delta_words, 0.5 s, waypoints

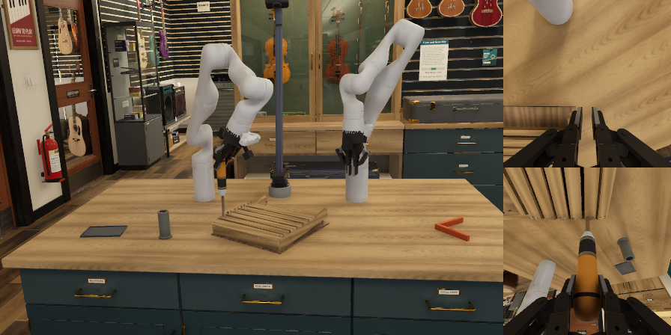R -120 376 1596, -42 84 34, -61 1 -79, 31. L 352 438 1673, -1 100 0, 79 1 -61, 14. Camera 633, -1 24 97, 100 4 0

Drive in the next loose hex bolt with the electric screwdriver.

R right 9 up 27 away 15 tipaway 0 close 10 L right 0
